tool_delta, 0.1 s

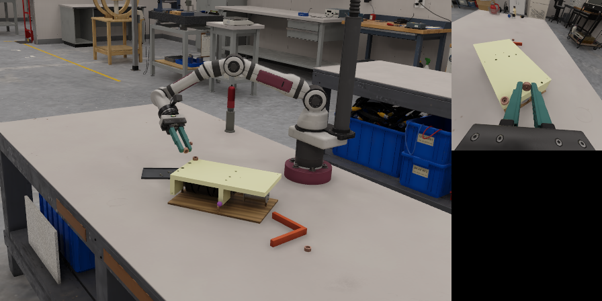R -114 553 1640, 41 51 -75, -86 -5 -50, 18. Camera 699, 1 32 95, 100 -4 0

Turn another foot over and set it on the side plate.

R514513533497519504482
